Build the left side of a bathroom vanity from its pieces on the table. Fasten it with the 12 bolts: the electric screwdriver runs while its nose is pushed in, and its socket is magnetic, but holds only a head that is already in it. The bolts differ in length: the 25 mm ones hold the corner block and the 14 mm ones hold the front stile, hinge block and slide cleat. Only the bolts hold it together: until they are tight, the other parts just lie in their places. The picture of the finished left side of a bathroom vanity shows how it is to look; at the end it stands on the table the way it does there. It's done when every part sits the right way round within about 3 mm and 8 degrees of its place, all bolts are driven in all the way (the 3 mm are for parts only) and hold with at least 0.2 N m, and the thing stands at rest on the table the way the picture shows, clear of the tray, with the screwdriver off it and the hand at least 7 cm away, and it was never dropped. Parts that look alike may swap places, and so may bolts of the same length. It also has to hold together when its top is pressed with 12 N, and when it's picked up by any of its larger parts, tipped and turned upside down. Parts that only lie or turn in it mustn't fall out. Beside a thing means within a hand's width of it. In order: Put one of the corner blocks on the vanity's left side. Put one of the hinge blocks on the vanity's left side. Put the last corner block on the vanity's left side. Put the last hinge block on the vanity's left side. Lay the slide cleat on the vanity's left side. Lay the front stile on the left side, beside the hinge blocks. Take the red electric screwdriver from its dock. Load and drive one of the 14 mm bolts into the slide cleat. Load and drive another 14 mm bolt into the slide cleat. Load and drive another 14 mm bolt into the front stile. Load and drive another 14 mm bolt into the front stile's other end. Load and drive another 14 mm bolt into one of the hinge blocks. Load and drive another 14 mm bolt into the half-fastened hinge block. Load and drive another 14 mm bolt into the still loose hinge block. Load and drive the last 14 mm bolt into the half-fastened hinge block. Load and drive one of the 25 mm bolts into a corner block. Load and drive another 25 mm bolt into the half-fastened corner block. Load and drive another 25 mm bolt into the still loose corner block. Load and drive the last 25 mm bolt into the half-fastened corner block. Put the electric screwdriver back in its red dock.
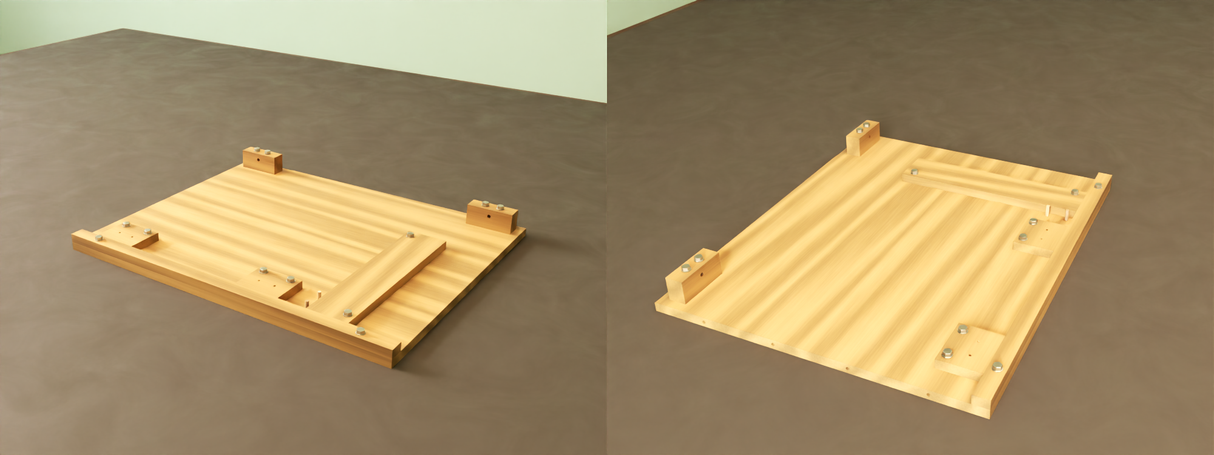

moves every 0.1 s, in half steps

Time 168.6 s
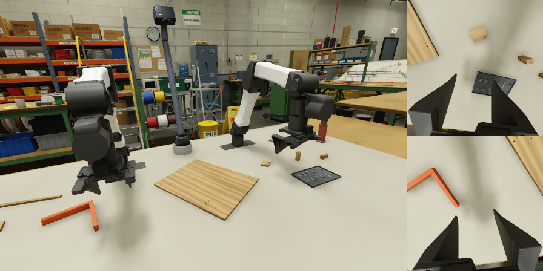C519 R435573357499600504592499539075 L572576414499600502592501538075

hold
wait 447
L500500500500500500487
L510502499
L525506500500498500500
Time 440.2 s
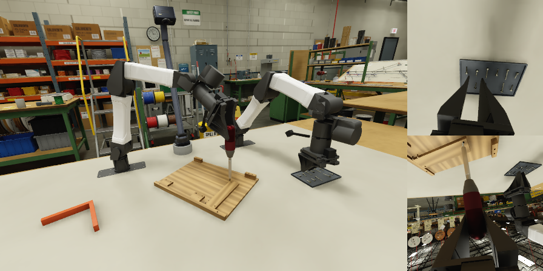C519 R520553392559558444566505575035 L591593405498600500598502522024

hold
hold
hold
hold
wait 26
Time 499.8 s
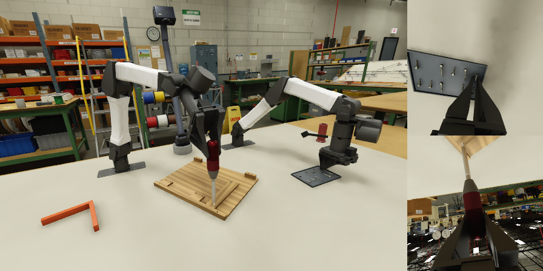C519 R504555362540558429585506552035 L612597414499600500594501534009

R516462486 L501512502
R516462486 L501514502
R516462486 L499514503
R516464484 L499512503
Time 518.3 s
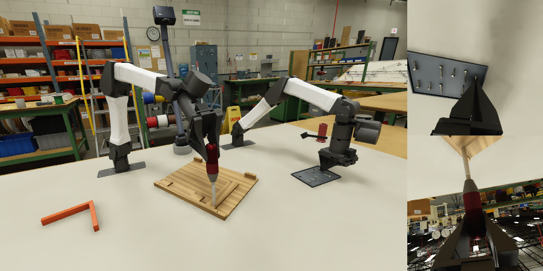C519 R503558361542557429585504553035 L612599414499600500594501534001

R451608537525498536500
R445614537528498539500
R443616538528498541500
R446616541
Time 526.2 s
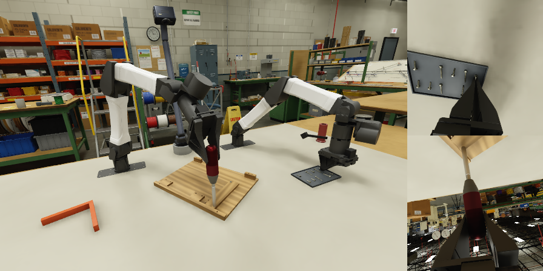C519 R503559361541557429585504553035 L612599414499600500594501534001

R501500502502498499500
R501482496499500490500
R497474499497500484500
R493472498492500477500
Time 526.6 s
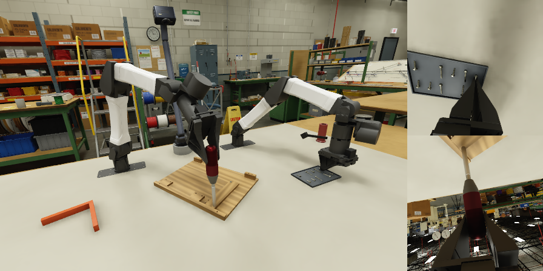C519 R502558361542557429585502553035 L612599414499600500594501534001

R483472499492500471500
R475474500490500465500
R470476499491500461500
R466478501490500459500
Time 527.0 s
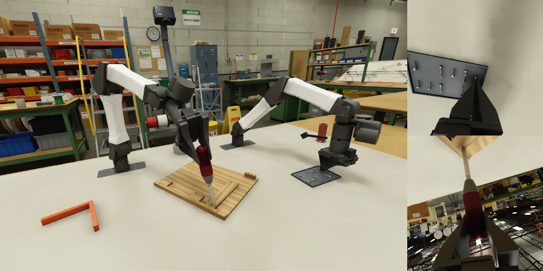C519 R497559362551548428584491553035 L612599414499600500594501534001

R465482501490500457500
R463484502490500457500
R465482501489500455500
R466480501487500454500
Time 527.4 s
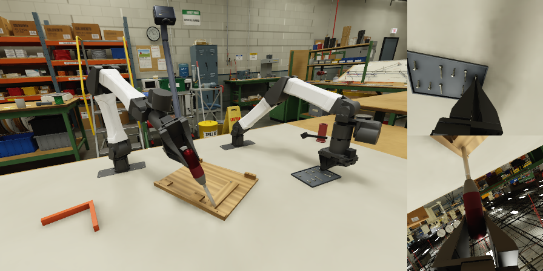C519 R489561363560533427580474554035 L612599414499600500594501534001

R472474499485500454500
R478464499485500456500
R488454496484500457500
R494442494482500458500
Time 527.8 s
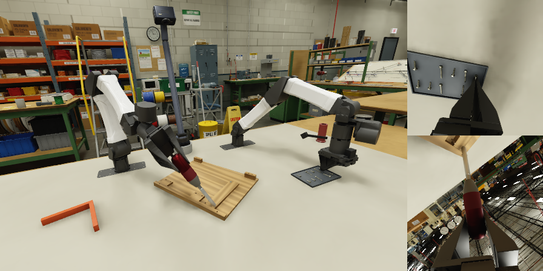C519 R483564364564521426575462554035 L612599414499600500594501534001

R497428492480498458500
R501416489477498457500
R504412488477498457500
R504416492476498460500
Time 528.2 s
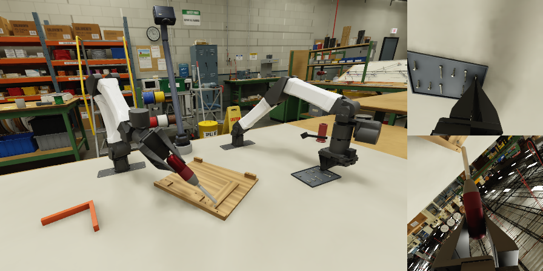C519 R480563363566508426568453556035 L612599414499600500594501534001

R503424495
R504432494483500474500
R506434494
hold
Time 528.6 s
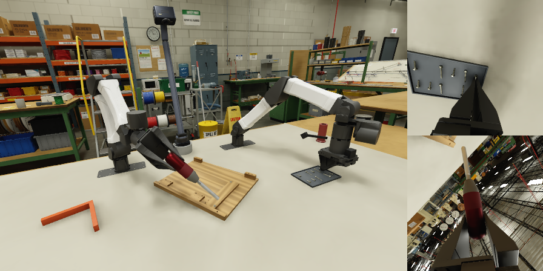C519 R480562363567503426566451557035 L612599414499600500594501534001

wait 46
R509428497483498480500 L498502501
R513416500483496480500 L495488497500500500500
R518400509477492482500 L487474494498496501500
R528382522472484484500 L475466487495492504500
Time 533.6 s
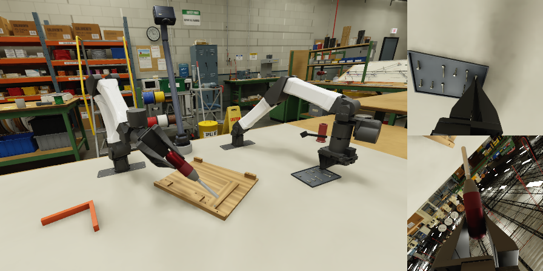C519 R481560365569503428565453560035 L610597414498600501593502536001

R541370546464472487500 L449462481493488511500
R546366569456462489500 L423468477493480517500
R544366587449456492500 L401476474493474523500
R541368598447454492500 L386484473494470527500
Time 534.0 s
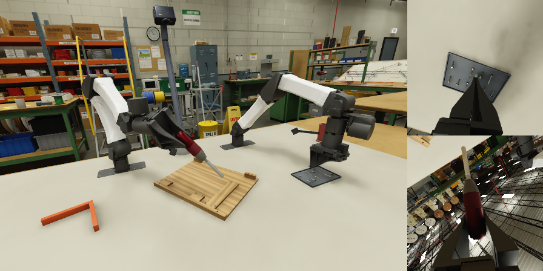C519 R487550377583498445552467579035 L598592410488599496588512545001

R534368602444454491500 L380484475497468530500
R525370606443454487500 L379478479503468533500
R514372605444456483500 L379472484505466534500
R504374602445458480500 L380468487508466535500
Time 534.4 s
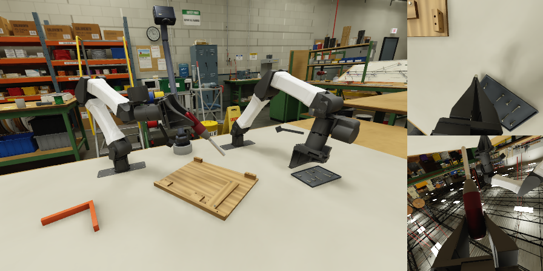C519 R492539396596492475525493597035 L576589405469595492572529563001

R500384589451464479500 L380466496510466537500
R500400570459472478500 L382464499515466537500
R501420546469484477500 L381462504519466538500
R504436524478492478500 L384460505522466539500
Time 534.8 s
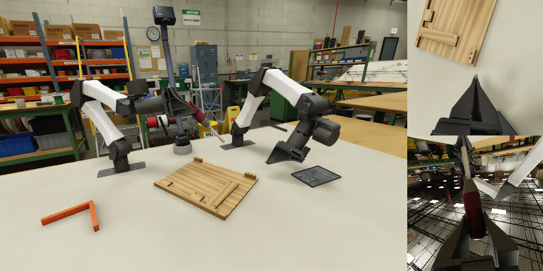C519 R493533410599489497505512599035 L553583405449585491548537580001

R501444510 L385454509526468540500
L386450513530468540500
R499442503 L391448515534470539500
R499438503489500479500 L399450521535472537500
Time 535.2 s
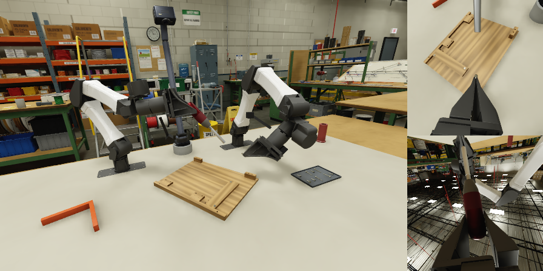C519 R493534411599489498503514599035 L529573407428569494517527595001

L418454519532476532500
L437462515525482523500
L457470510518490515500
L475480506
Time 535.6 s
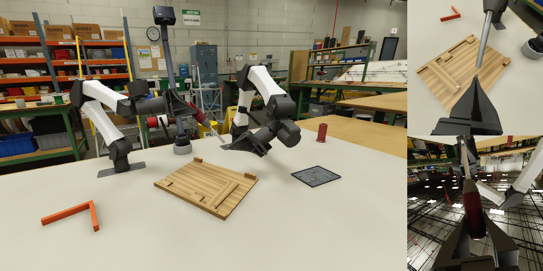C519 R493534411599489498503514599035 L518567410419559496505513599001

L486488503503498503500
hold
hold
L498496501
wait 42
L498494501
L496490501
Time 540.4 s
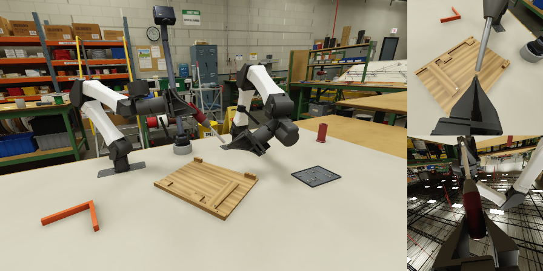C519 R493534411599489498503514599035 L518566410419559496504512599001

L494484500
L496482499
L496484499
L494486500
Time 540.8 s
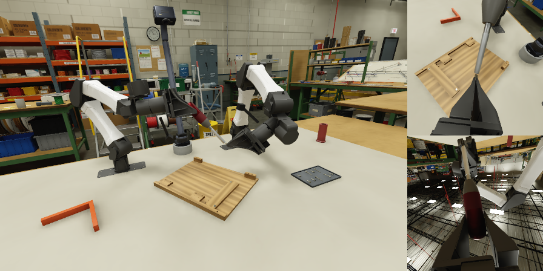C519 R493534411599489498503514599035 L517565410419559496504512599001

R498438501 L492486501
R500446500490500482500 L492484501499500504500
R500454500492500484500 L494484500
R501456502 L489484499500500506500
R501452504 L487484500501500508500
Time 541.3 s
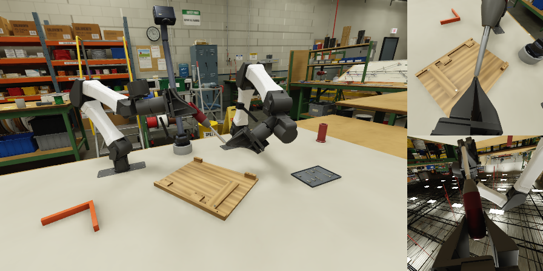C519 R493534412599489499503514599035 L516564410419558497504512599001

R500450500491500484500 L490488501500500513500
R501448502490500482500 L490492501501498516500
L487488500501500510500
R501450502492500484500 L486484503500500500500
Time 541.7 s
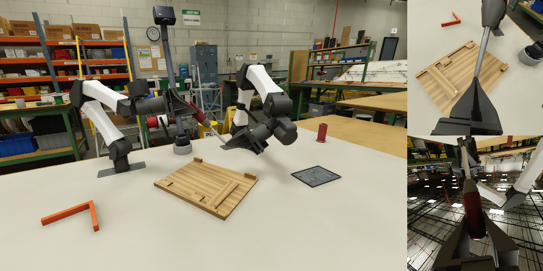C519 R493533412599489499503514599035 L516564410417556496503512599001

R501452502494502483500 L484482503497498497500
R501454502499504484500 L484478503496496499500
R499454504503506482500 L485478505491492505500
R499454504507510483500 L485478505489488510500
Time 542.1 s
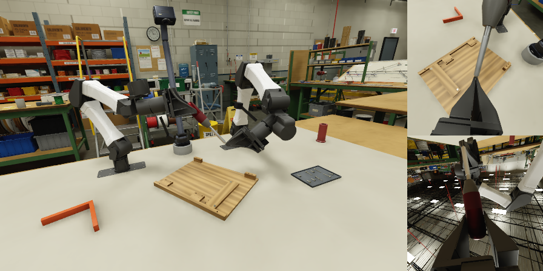C519 R493534411599489495506511599035 L516564410421560492501514599001

R501454508509512482500 L487478504485486511500
R503454508511512482500 L486478503483486512500
R503452508513512481500 L486478503481486513500
R501450508514512478500 L487478504481486513500
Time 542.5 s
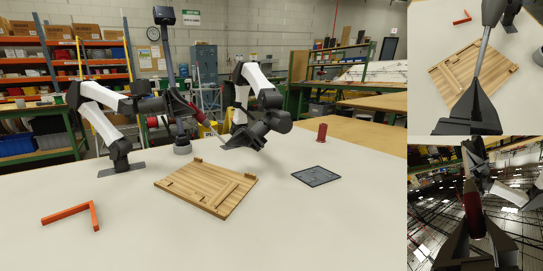C519 R493534411598489484517502599035 L516564410422559478490524597001

R502446512514512478500 L487478506481486513500
R502444512516512478500 L485478507481488513500
R502446512516510478500 L485482505480488511500
R504446511516510478500 L487482504480488509500
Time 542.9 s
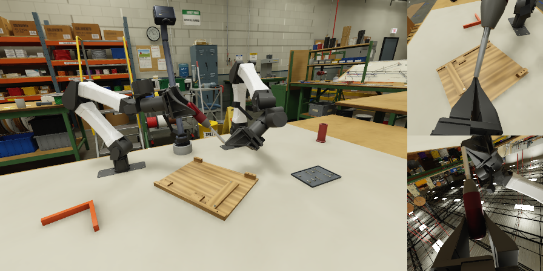C519 R493534411595490471528491596035 L515564410424554463479533592001

R507446515516508478500 L487482504480490509500
R507448515516508478500 L487480504482492508500
R506456513513506481500 L487480504486494503500
R506466511509504484500 L487476504491494497500
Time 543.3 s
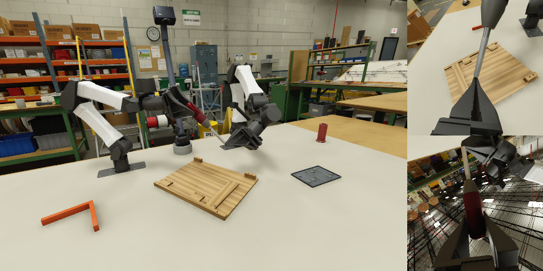C519 R493534411592492462537484592035 L515564410428551453471540587001

R506474506505502490500 L486470503492496494500
R505476503501500491500 L487466500494498494500
R504462501500500487500 L491478499496500495500
R501444502499500479500 L497490499499500496500
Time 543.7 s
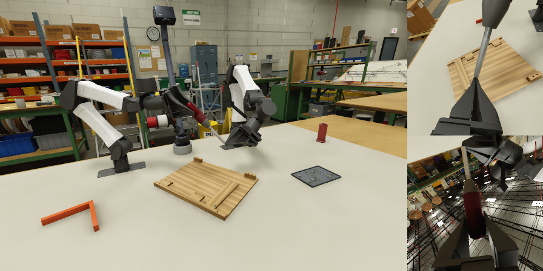C519 R493534411591493458540482590035 L515564410436558449469541585001

R500428500499500473500 L504500499501498496500
R497414499498500469500 L506506498503496495500
R496412501 L506508498503496495500
R497412503
hold
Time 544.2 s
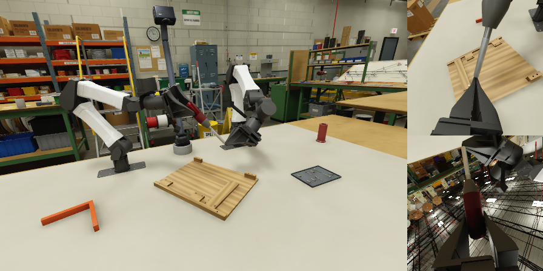C519 R492534410590493458540482590035 L516564410437558449468541585001

R497412499497500467500
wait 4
R498416501496500470500 L506506498503496495514
R498424501497500472500 L502504499501498497510
R497430499497500473500 L500500500500500500500
R497430499
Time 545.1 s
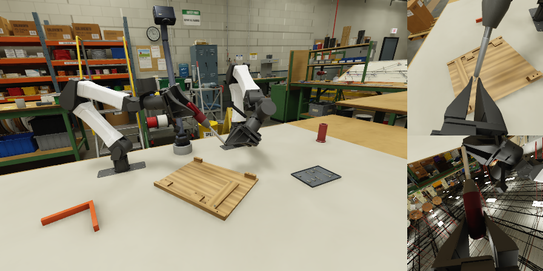C519 R492534410590493458541482590035 L515564410437558449469541585011

hold
hold
hold
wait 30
L503498501
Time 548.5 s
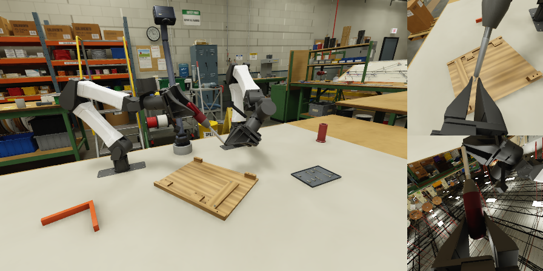C519 R492534410590493458541482590035 L516564410437558449468541585011

R495428497 L509494503
R494424496498502475500 L518492504499502496500
R496420493 L532494502495502491500
R501416485499506479500 L543500496492506482513
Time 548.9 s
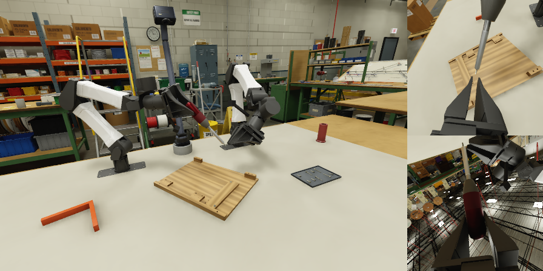C519 R492534409590495457542482589035 L520564411439560448471544585014

R515414468502510487500 L555512488490510472500
R528418446504516494500 L565522480489516461500
R542428423507524502500 L573532473490522453500
R549442406509528509500 L579538471491526448500
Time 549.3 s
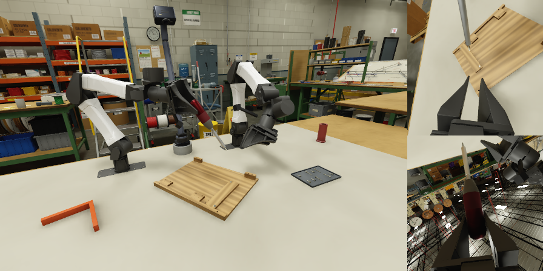C519 R497532398584510447554485583035 L532568407450571450494554584024

R551456394511530513500 L584542474493530448500
R547468387511532513500 L588544479496532449500
R542480385509532514500 L590544485501536451500
R537486384509532514500 L594544492503538453500
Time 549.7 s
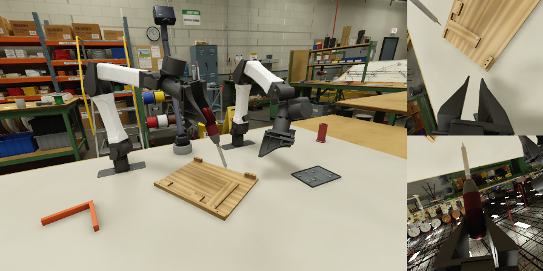C519 R504537379567534434572493569035 L549576403466584458530552580024

R530492380509532514500 L601544498506542456500
R520498384508532512500 L603542506509544457500
R511504393506530511500 L603540512512546460500
R506504410503524508500 L603538518513546464500
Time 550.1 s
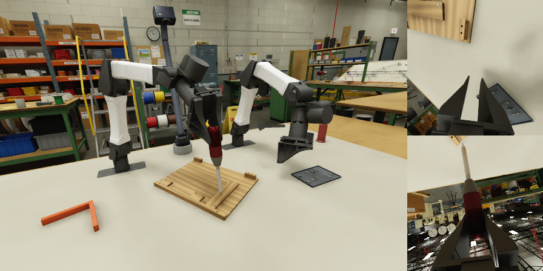C519 R505546360545553428584502554035 L568584404481594471565535568024

R507500432498518501500 L606536521516548467500
R510490454496512493500 L607534523520550470500
R514480472 L606532528523552473500
R515468482 L599528530522550478500
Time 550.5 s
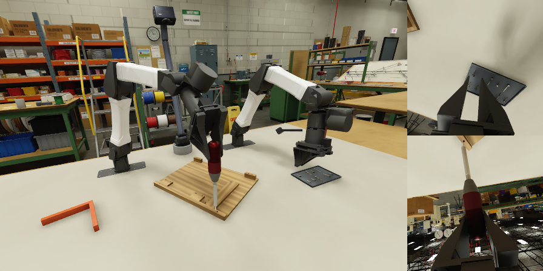C519 R504553355538558428587505550035 L588590409492599487588513545024

L588524530521546482500
L574518526519540487500
L553514520515530493500
L534510514509520497500
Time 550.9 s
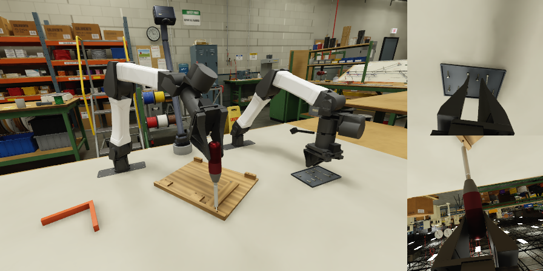C519 R504553355538557428586505550035 L600593413498600499597502523024

L517506507
hold
hold
L503502501502500499500
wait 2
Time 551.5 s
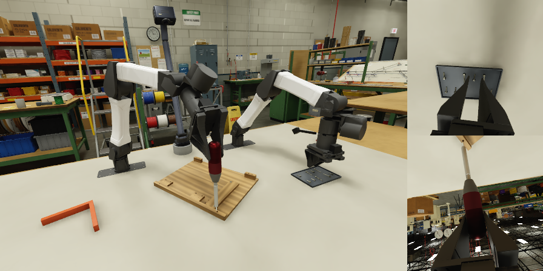C519 R504553355538557428587505550035 L601593414499600500598501521024

hold
hold
hold
L503502503
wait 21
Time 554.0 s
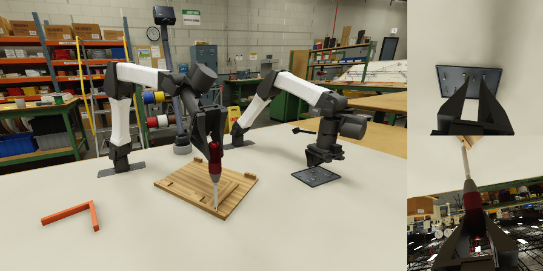C519 R504553355538557428587505550035 L601593414499600500598501521024

hold
hold
hold
hold
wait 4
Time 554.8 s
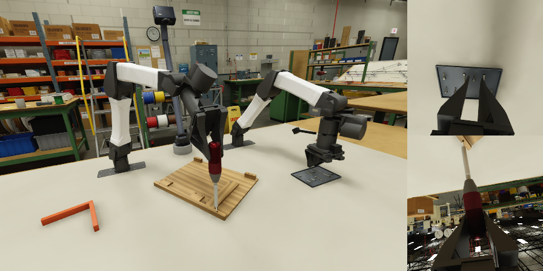C519 R504553355538557428587505550035 L601593414499600500598501521024

hold
hold
hold
hold
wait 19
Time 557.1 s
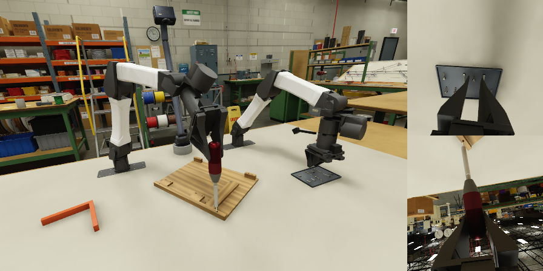C519 R504553355538557428587505550035 L601593414499600500598501521024

hold
hold
hold
hold
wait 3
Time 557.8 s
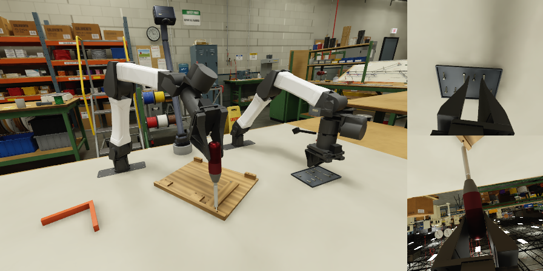C519 R504553355538557428587505550035 L601593414499600500598501521024

hold
hold
hold
hold
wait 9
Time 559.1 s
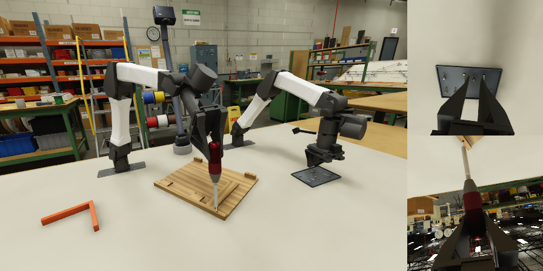C519 R504553355538557428587505550035 L601593414499600500598501521024

hold
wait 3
R515460489 L501506504502498499486
R519464494 L499518504502492499500
R519464494 L497528505502488499500
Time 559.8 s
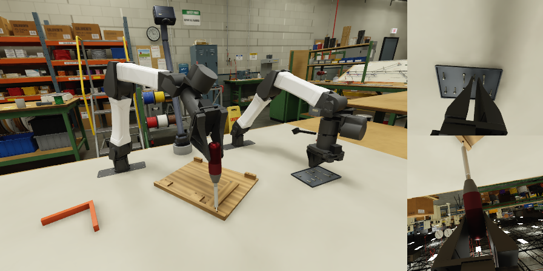C519 R505554355538558428587505550035 L601594414499600500597501523010

L497526505
L501520502502494499500
R515458489
hold
